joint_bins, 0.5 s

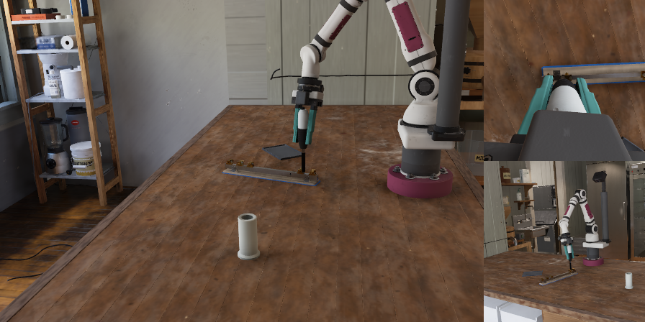R joints 13 16 126 14 43 -110, 325 -12 131, 11 24 -97, 91 -41 0, 30. Camera 206 1356 516, 20 -93 -31, -98 -20 -4

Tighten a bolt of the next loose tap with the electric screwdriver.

128 132 129 132 123 126 0
